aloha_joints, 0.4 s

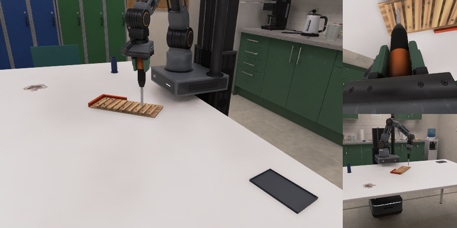R joints -39 17 110 -1 61 -8, 366 244 212, -10 -10 -99, 73 -68 0, 33. Torso joints 480. Base. Camera 726 1208 469, -42 -81 -41, -89 45 3
[-0.681, 0.301, 1.918, -0.022, 1.066, -0.134, 0.35, 0.480, 0.000, 0.000, 0.000]

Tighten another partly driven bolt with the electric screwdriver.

[-0.688, 0.299, 1.939, -0.041, 1.044, -0.234, 0.00, 0.480, 0.000, 0.000, 0.000]
